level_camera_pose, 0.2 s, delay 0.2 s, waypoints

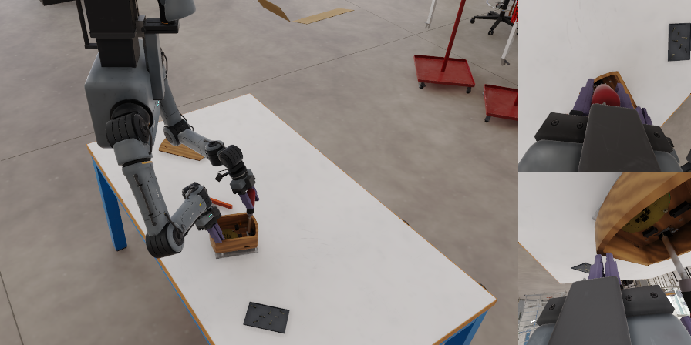R -116 1408 1285, 45 84 -30, 55 0 84, 8. L 7 1298 1376, 39 90 -19, -45 1 -89, 39. Base. Camera 2277, 2 64 77, 100 -3 0
R471852571545584470555500584008 L502825594539590481455501411039 B500500500

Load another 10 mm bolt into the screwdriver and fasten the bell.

R471853571545584470554500584009 L502824594539590481454501411000
